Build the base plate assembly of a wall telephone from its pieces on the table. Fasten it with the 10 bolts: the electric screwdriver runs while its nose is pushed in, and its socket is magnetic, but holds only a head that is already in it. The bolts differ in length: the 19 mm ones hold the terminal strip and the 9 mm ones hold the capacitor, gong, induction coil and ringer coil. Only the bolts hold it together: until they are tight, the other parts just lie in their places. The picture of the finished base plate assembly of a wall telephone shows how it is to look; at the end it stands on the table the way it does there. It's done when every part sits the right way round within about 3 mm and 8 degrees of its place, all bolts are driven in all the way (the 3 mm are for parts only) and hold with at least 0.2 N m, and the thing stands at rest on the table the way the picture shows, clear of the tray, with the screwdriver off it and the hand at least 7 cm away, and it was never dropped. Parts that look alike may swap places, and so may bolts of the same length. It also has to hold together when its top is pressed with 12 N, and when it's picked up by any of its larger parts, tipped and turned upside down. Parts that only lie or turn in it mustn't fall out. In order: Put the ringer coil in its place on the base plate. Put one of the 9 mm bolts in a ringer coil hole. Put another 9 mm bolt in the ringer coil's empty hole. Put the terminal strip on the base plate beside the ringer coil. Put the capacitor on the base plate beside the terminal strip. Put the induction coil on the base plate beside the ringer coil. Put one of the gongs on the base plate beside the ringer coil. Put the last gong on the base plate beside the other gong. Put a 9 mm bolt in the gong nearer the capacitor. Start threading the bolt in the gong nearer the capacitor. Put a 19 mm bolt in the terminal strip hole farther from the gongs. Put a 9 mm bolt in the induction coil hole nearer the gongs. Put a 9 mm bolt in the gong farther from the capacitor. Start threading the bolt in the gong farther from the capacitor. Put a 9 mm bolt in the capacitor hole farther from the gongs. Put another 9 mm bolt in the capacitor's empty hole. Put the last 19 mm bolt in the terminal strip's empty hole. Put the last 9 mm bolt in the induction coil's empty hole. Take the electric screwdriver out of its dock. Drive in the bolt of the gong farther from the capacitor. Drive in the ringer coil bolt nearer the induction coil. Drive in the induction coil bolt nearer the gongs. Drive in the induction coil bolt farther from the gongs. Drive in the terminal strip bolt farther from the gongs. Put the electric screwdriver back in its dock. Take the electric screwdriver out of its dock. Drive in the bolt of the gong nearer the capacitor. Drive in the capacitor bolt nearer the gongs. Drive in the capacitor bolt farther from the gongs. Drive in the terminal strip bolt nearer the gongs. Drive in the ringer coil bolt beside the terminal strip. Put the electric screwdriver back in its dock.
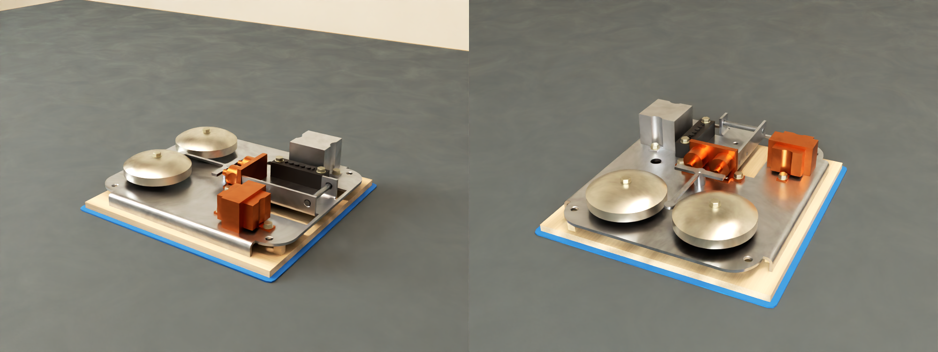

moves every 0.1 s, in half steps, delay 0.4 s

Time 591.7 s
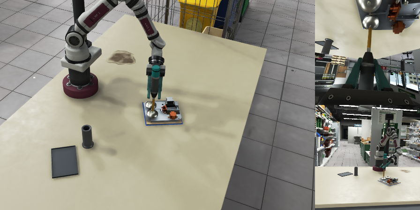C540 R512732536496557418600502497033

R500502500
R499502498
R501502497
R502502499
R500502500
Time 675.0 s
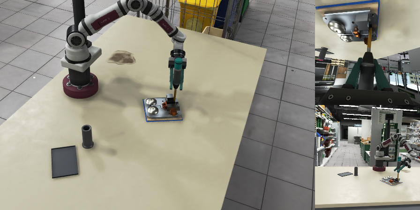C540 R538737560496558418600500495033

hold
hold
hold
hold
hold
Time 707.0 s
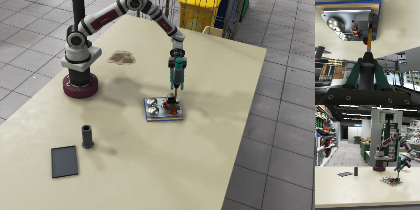C540 R539736559499558419600500499033

hold
hold
hold
hold
hold
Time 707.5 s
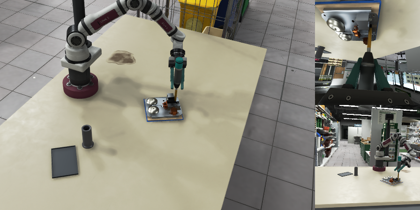C540 R539736559500558418600500499033

hold
hold
hold
hold
hold
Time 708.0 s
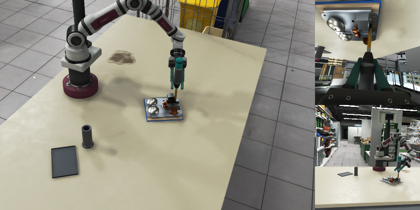C540 R539736559500558418600500499033

hold
hold
hold
hold
hold
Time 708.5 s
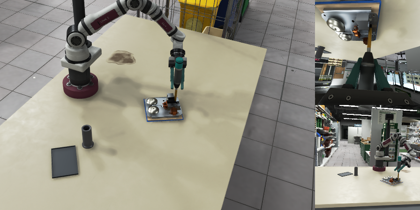C540 R539736559500558418600500499033

hold
hold
hold
hold
hold
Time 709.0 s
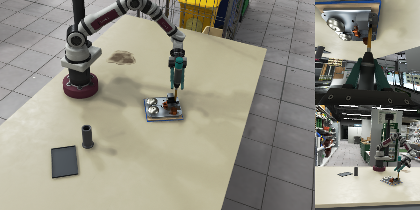C540 R539736559500558418600500499033

hold
hold
hold
hold
hold
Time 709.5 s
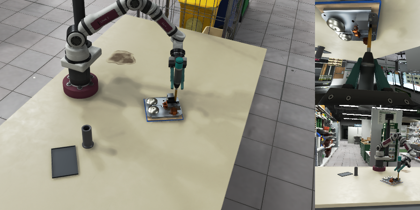C540 R539736559500558418600500499033

hold
hold
hold
hold
hold
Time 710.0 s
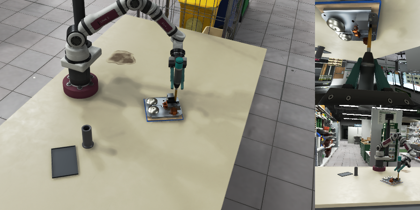C540 R539736559500558418600500499033

hold
hold
hold
hold
hold
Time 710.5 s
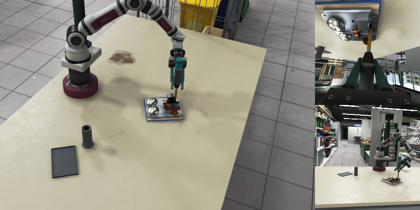C540 R539736559500558418600500500033

hold
hold
hold
hold
hold
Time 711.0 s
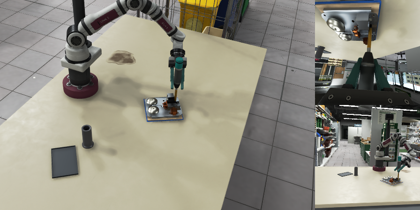C540 R539736559500558418600500499033

hold
hold
hold
hold
hold
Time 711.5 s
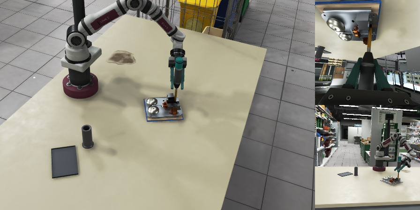C540 R539736559500558418600500500033

hold
hold
hold
hold
hold
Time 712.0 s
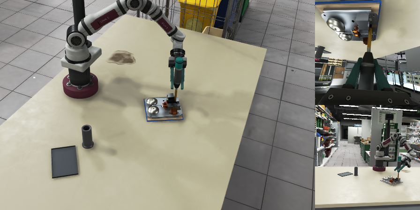C540 R539736559500558418600500499033

hold
hold
hold
hold
hold
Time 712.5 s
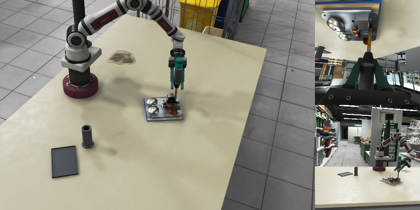C540 R539736559500558418600500499033

hold
R498498501
R498502501
R498504501
R498506501501500502500
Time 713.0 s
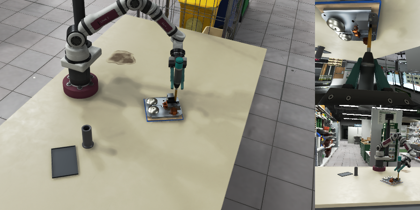C540 R539736559499558418600500499033

R498508501
R498510501
R498510501
R498508501
R498508501
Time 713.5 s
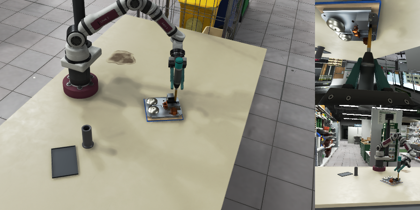C540 R539736559500558418600500499033

hold
hold
R497506499
hold
hold
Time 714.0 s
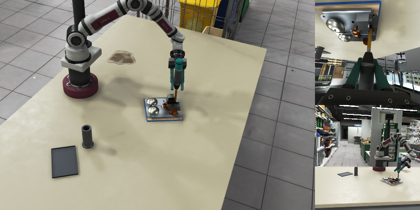C540 R539737559500558418600500500033

hold
hold
hold
hold
hold
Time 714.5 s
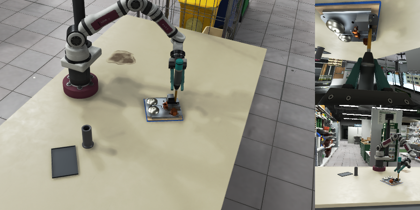C540 R539738559499558418600500499033

hold
hold
hold
hold
hold
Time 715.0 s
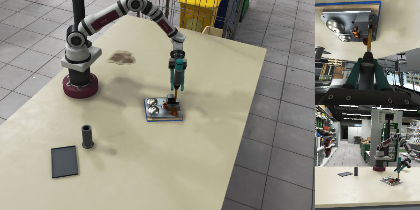C540 R539738559499558419600500500033

hold
hold
hold
hold
hold
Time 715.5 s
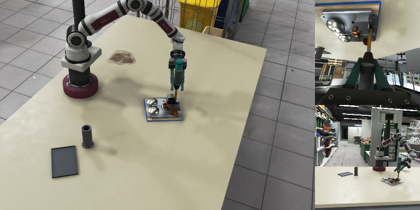C540 R539738559499558418600500500033

hold
hold
hold
hold
hold
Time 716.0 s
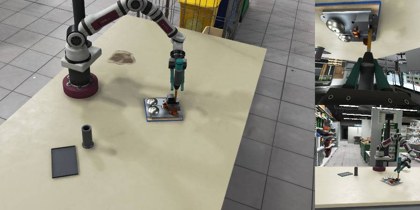C540 R539738559499558418600500500033

hold
hold
hold
hold
hold
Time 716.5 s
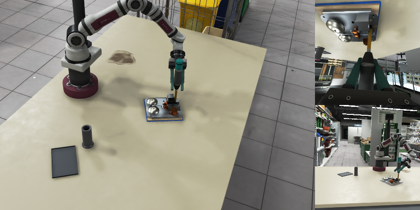C540 R539738559499558419600500500033

hold
hold
hold
hold
hold
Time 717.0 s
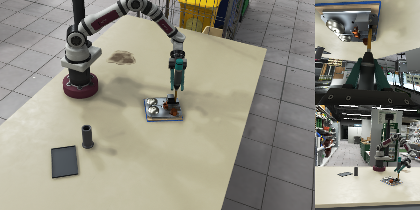C540 R539738559499558418600500500033

hold
hold
hold
hold
hold
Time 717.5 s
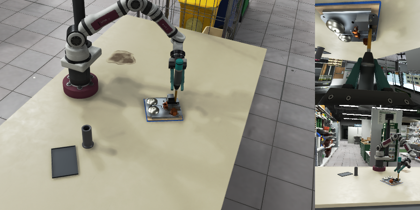C540 R539738559499558419600500500033

hold
hold
hold
hold
hold
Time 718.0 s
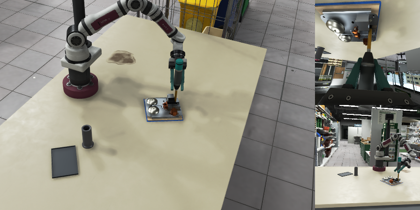C540 R539738559499558419600500500033

hold
R498504501
R498490501
R496472502
R496474502
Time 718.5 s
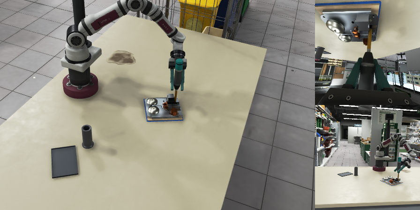C540 R539738559499558419600500500033

R499486503
hold
R500496500
hold
hold
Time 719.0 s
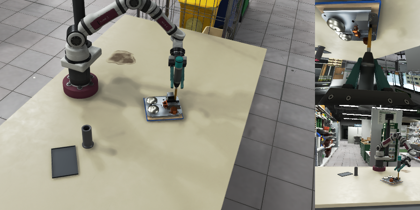C540 R539734560500559419600500500033

hold
hold
hold
hold
hold
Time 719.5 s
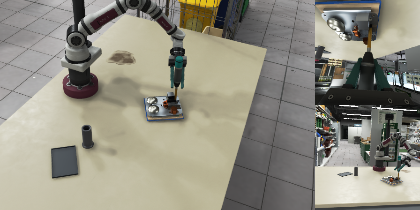C540 R539734559500558419600500500033

hold
hold
hold
hold
hold
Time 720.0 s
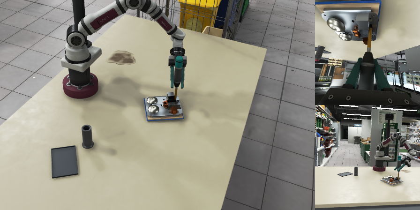C540 R539734560500559419600500500033

hold
hold
hold
hold
hold
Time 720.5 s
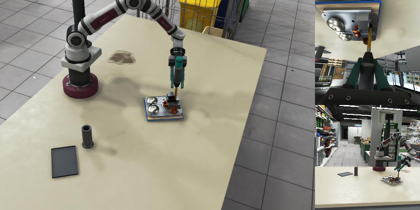C540 R539734560500559419600500499033

hold
hold
hold
hold
hold
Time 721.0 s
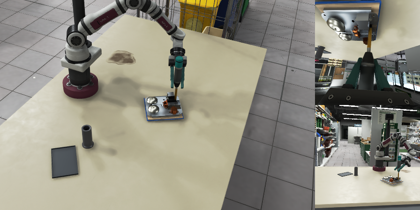C540 R539734560500559419600499500033

hold
hold
hold
hold
hold
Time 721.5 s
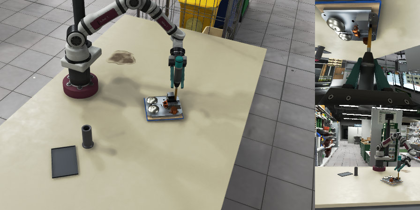C540 R539734560500559419600500500033

hold
hold
hold
hold
hold
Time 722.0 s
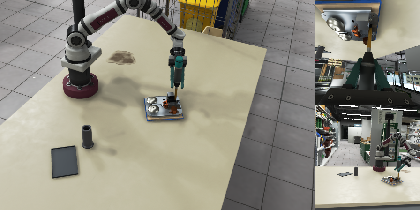C540 R539734560500559419600500500033

hold
hold
hold
hold
hold
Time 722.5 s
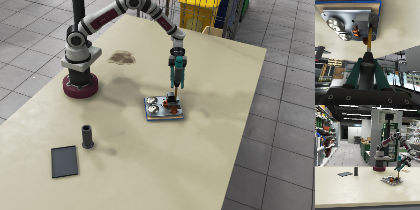C540 R539734559500559419600499499033

hold
hold
hold
hold
hold
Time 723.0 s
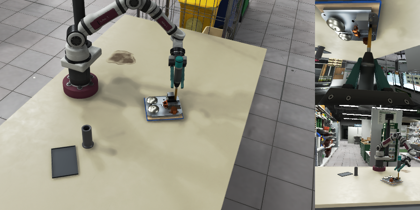C540 R539734559500558419600499500033

hold
hold
hold
hold
hold
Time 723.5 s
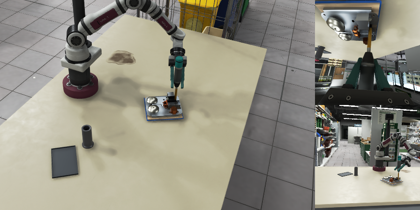C540 R539734560500559419600499500033

hold
hold
hold
hold
hold
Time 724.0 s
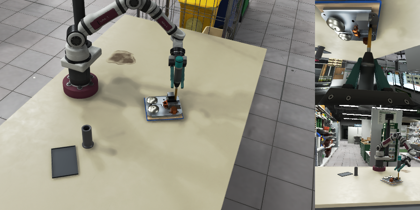C540 R539734559500559419600499499033

hold
hold
hold
hold
hold
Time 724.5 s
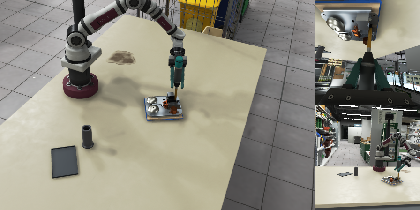C540 R539734560500559419600500499033

hold
hold
hold
hold
hold
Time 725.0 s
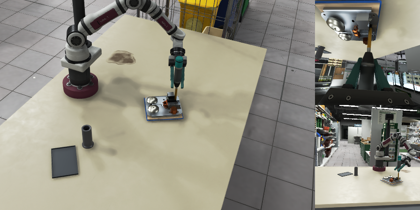C540 R539734559500559419600499500033

hold
hold
hold
hold
hold
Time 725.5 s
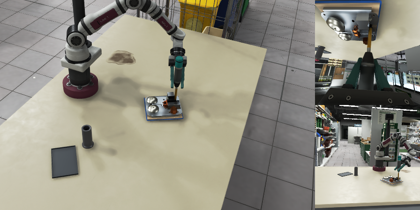C540 R539734559500559419600500499033

hold
hold
hold
R499496503
R498500501
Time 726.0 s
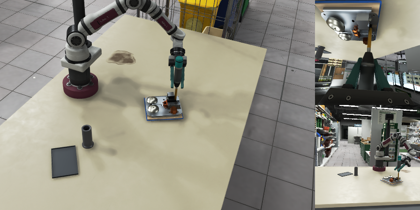C540 R539734560500559419600500500033

R498502501
R498502501
R498500501
R500500500
hold
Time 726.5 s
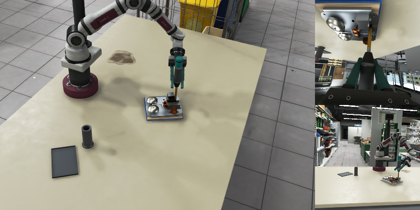C540 R539735560500559419600499499033

hold
R500498500501498502500
R502498499503498503500
R504498498504498505500
R506498499501496506500
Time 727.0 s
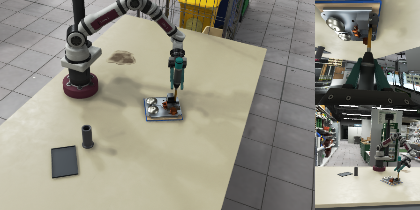C540 R539736559499558419600500499033

R506496504496498506500
R503492507492500508500
R500490509488500503500
R496490511486502498500
R491492510489500494500
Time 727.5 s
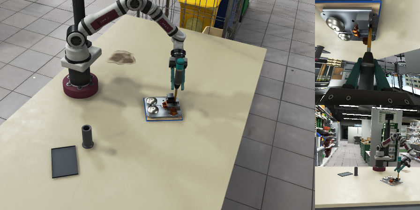C540 R540736559499560420600503501033

R487496506496498491500
R487498501503496488500
R489502496508496488500
R492506488509496490500
R495508485510498493500
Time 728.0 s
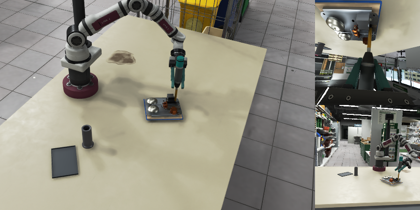C540 R539735561500552414600501501033

R498506486510500498500
R503508488514504502500
R507508490512506508500
R511506495507506510500
R513502499500504511500
